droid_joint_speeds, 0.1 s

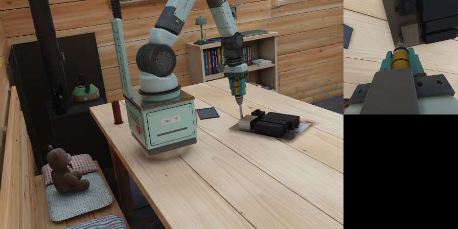R joints -11 32 1 127 -13 21 -2, 378 31 161, 3 -7 -100, 44 -90 8, 35. Camera -417 -1296 622, 32 89 -33, 92 -37 -11

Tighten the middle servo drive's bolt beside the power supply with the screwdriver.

[0.00, -0.04, 0.02, -0.03, 0.01, 0.07, 0.00, 1.00]
